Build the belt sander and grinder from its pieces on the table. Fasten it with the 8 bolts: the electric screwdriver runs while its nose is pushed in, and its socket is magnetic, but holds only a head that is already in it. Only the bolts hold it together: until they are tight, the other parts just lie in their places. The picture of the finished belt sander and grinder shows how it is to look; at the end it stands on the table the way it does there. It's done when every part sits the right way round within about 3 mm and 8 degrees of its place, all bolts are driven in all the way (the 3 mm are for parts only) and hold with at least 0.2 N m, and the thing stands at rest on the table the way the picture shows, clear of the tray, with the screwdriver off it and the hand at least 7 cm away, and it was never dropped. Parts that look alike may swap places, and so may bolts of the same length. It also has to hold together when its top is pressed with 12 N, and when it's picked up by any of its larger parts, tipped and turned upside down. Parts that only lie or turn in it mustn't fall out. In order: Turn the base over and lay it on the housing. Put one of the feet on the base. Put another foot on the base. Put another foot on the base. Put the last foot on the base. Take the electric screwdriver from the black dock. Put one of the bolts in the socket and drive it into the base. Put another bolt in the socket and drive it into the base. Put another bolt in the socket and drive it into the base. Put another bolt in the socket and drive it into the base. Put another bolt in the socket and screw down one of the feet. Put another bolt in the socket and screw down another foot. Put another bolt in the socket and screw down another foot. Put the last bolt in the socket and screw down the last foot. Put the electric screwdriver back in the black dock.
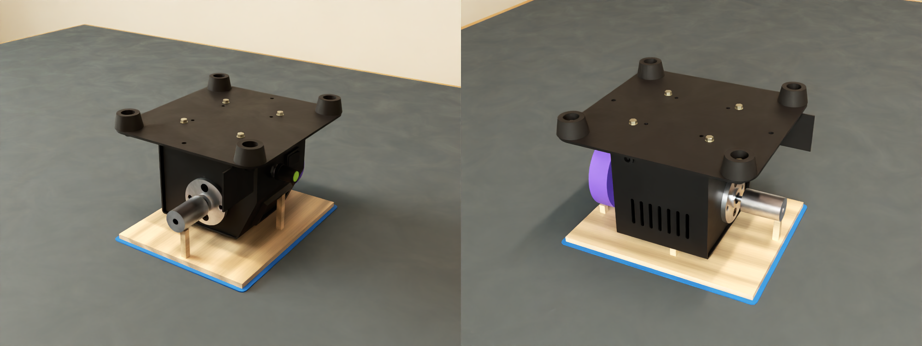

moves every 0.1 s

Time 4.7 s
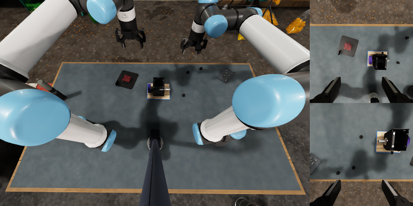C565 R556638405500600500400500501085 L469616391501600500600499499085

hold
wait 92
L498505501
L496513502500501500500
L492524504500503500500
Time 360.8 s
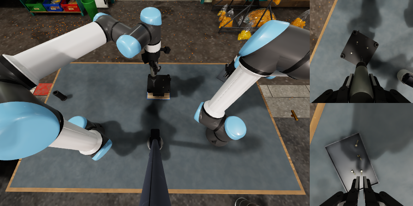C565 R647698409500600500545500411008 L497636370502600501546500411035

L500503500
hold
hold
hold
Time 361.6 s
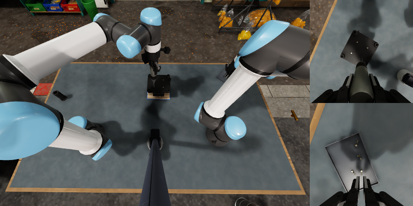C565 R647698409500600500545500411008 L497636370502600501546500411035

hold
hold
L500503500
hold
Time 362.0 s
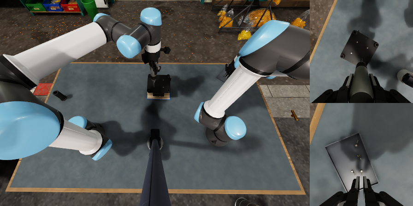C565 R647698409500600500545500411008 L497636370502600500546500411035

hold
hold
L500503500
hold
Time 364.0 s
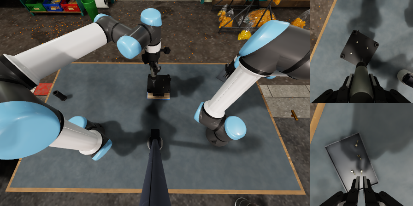C565 R647698409500600500545500411008 L497637370502600500546500411035

hold
hold
hold
L500503500
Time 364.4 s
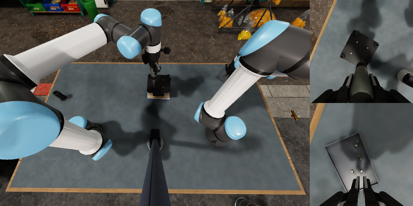C565 R647698409500600500545500411008 L497637370502600500546500411035

L500504500
hold
L500503500
hold
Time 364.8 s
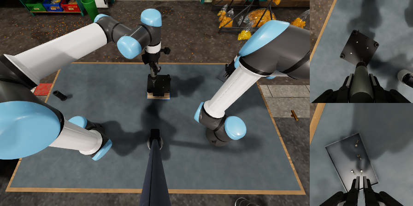C565 R647698409500600500545500411008 L497637370502600500546500411035

hold
hold
hold
L500504500
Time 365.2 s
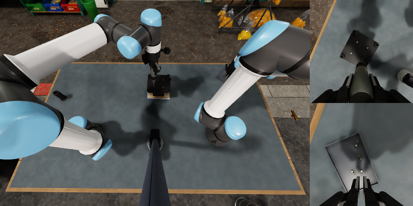C565 R647698409500600500545500411008 L497637370502600500546500411035

hold
hold
hold
hold
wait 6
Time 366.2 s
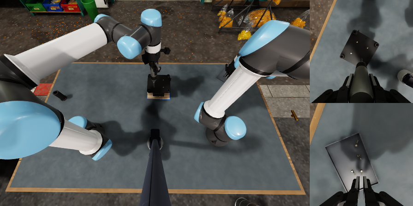C565 R647698409500600500545500411008 L497637370502600500546500411035

hold
hold
hold
hold
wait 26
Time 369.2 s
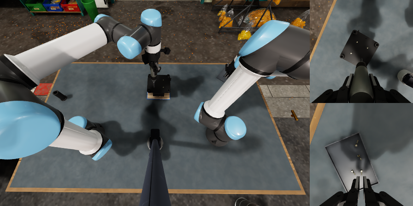C565 R647698409500600500545500411008 L497637370502600500546500411035

R500502499
R500504499
R500506499
R500506500
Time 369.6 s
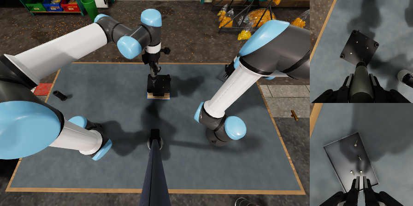C565 R647700408500600499545499411008 L497637370502600500546500411035

R500505500
R500504500
R500504501
R500505501
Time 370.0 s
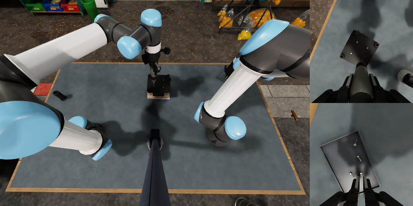C565 R647702408500600499545499411008 L497637370502600500546500411035

R500505500
hold
R500501500
R501501501
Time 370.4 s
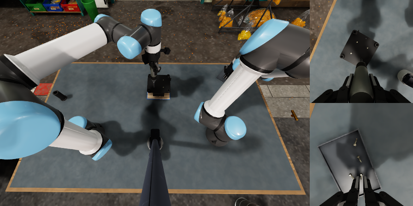C565 R647703408500600500545500411008 L497637370502600500546500411035

R501502500
hold
R500501500
hold
R500500500 L500499500
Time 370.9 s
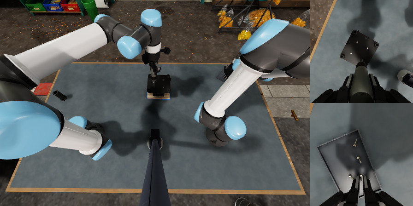C565 R647704408500600500545500411008 L497637370502600500546500411035

hold
hold
hold
hold
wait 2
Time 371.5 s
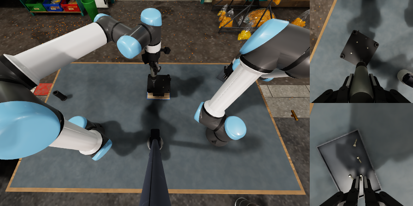C565 R647704408500600500545500411008 L497637370502600500546500411035

R500500500500500500492
L500499500
L500497500
L500494500
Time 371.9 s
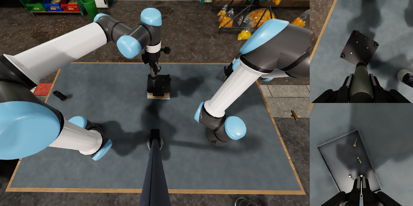C565 R647704408500600500545500411002 L497637370502600501546500411035

L501491500
L501489500
L500492500
hold
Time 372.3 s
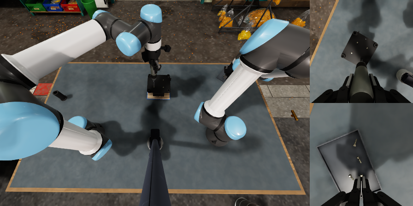C565 R647704408500600500545500411002 L497634370502600501546500411035

L500498500
L500498500
hold
hold
hold
hold
hold
hold
hold
hold
hold
hold
hold
hold
hold
hold
hold
hold
L500499500
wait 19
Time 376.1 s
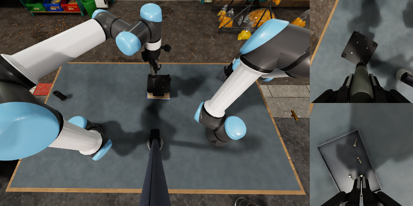C565 R647704408500600500545500411002 L497633369502600501546500411035

R500497500 L500497500
R500491500 L500492500
R498484500500502501500 L500489501
R494482499498507503500 L502488501500498500500
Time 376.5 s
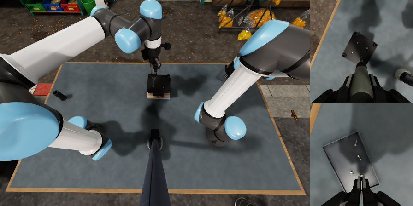C565 R647699408499600500542500409002 L497630370502600501546500411035

R489484497496512504500 L504489501499496500500
R485490496495515506500 L506489501500494500500
R484494496495516506500 L508491502500492500500
R485497496494517507500 L509494503500490500500
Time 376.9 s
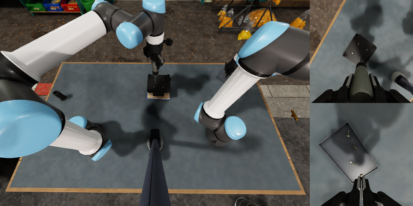C565 R641695407492600494524497403002 L500626370502600501554500416035

R486497496494517507500 L509497504500490500500
R486498497495516506500 L510499504500490500500
R485498497494516506500 L511500503500489500500
R484498496494517506500 L513500503500488500500
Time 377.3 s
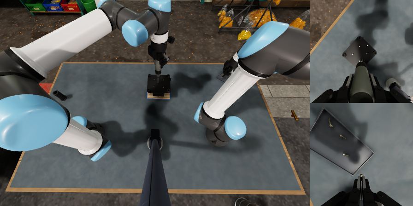C565 R634694405480597489497488401002 L505626372501600501568500427035

R484498496493516506500 L513499503500489499500
R484497496493516505500 L512500503499489500500
R484497496492516505500 L512499504500489500500
R484497497492516505500 L512499504500489500500
